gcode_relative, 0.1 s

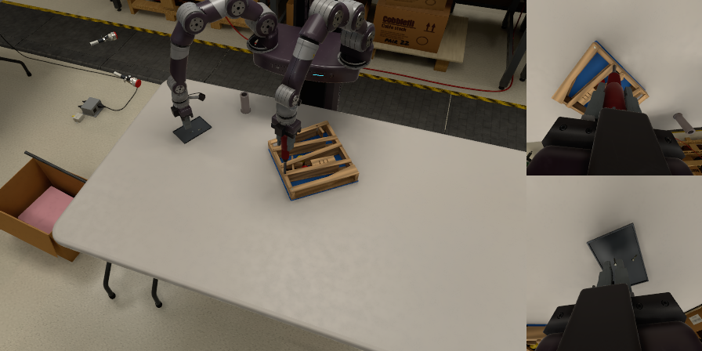R 345 -452 56, 0 0 -100, -68 -74 0, 10. L 477 33 221, 3 -2 -100, -35 -94 1, 34. Base. Camera 1487 335 1372, -58 -23 -78, -32 95 -4

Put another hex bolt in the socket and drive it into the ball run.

T1 G91 G1 X0.0 Y0.3 Z-4.8 A0.0 B0.0 C0.0 S9.8
T2 G91 G1 X0.0 Y0.0 Z1.0 A0.0 B0.0 C0.0 S24.6
